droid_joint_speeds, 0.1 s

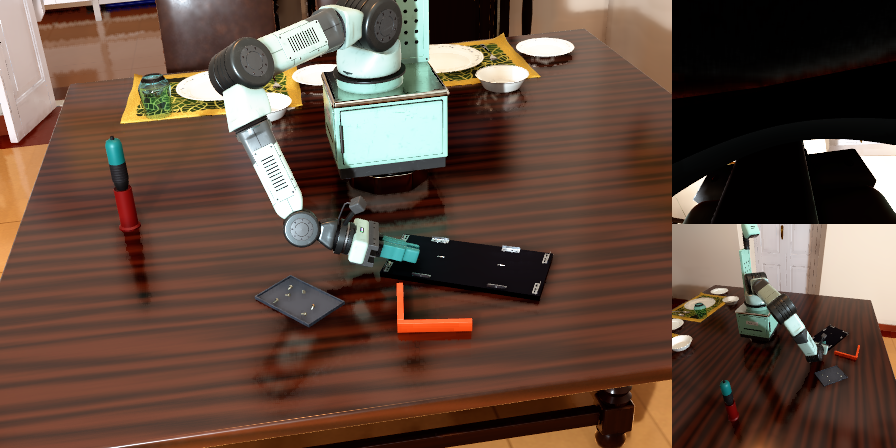R joints 54 85 30 97 38 51 25, 417 -28 36, 17 94 -30, -98 17 0, 6. Camera 1885 -324 947, -87 9 -49, 14 99 -6

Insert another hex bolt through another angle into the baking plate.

[-0.22, -0.60, -0.01, 0.43, 0.15, -0.66, 0.19, 1.00]
